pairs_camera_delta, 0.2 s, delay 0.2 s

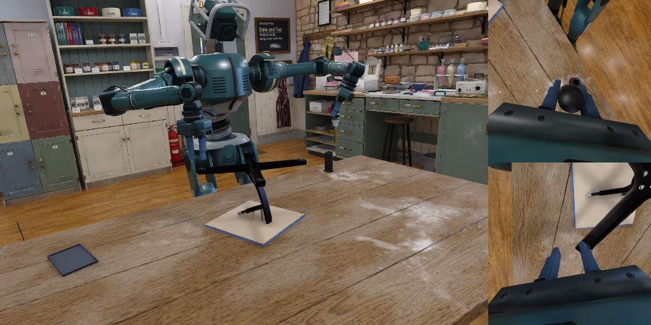R -155 -22 1120, 6 96 28, 86 9 -50, 36. L 402 -220 1522, -37 86 35, 25 -27 93, 34. Base. Camera 515, -6 -96 -27

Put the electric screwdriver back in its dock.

R: position x=+0 y=+0 z=+0 | L: position x=-14 y=+16 z=+55 rotation rx=+0.6 ry=+5.3 rz=+1.7 grip=-34 | base forward=+0 left=+0 turn_left=+0.0
